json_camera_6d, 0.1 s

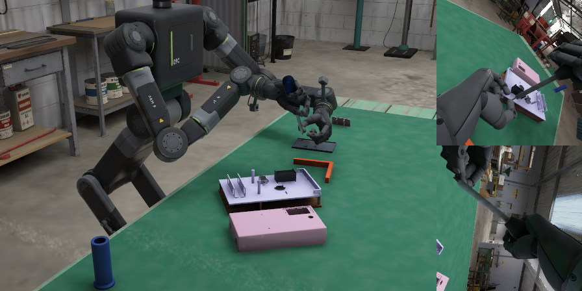R 241 -94 1527, 35 67 -65, 93 -35 14, 0, tips 16 48 122, 23 58 124, 5 51 125, -10 37 75, -23 36 73. L 271 -34 1671, -81 45 -37, -57 -45 69, 3, tips 18 -34 106, 18 -60 108, 6 -43 74, -10 -40 66, -22 -39 59. Base. Camera 719, -1 -93 -37
{"right": {"position": [0.241, -0.094, 1.527], "rotation": [0.135, 0.652, 0.746, 0.928, -0.346, 0.135], "gripper": 0.000, "thumb": [0.016, 0.048, 0.122], "index": [0.023, 0.058, 0.124], "middle": [0.005, 0.051, 0.125], "ring": [-0.010, 0.037, 0.075], "little": [-0.023, 0.036, 0.073]}, "left": {"position": [0.271, -0.034, 1.671], "rotation": [-0.146, -0.772, -0.618, -0.566, -0.448, 0.693], "gripper": 0.003, "thumb": [0.018, -0.034, 0.106], "index": [0.018, -0.060, 0.108], "middle": [0.006, -0.043, 0.074], "ring": [-0.010, -0.040, 0.066], "little": [-0.022, -0.039, 0.059]}, "base": [0.000, 0.000, 0.000]}

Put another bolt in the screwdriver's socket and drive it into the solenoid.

{"right": {"position": [0.225, -0.106, 1.507], "rotation": [0.111, 0.692, 0.713, 0.918, -0.346, 0.194], "gripper": 0.000, "thumb": [0.014, 0.052, 0.121], "index": [0.023, 0.056, 0.123], "middle": [0.005, 0.048, 0.123], "ring": [-0.010, 0.041, 0.066], "little": [-0.021, 0.039, 0.060]}, "left": {"position": [0.290, -0.041, 1.696], "rotation": [-0.158, -0.738, -0.656, -0.605, -0.452, 0.655], "gripper": 0.003, "thumb": [0.017, -0.034, 0.107], "index": [0.019, -0.060, 0.108], "middle": [0.006, -0.044, 0.074], "ring": [-0.010, -0.040, 0.066], "little": [-0.021, -0.039, 0.059]}, "base": [0.000, 0.000, 0.000]}
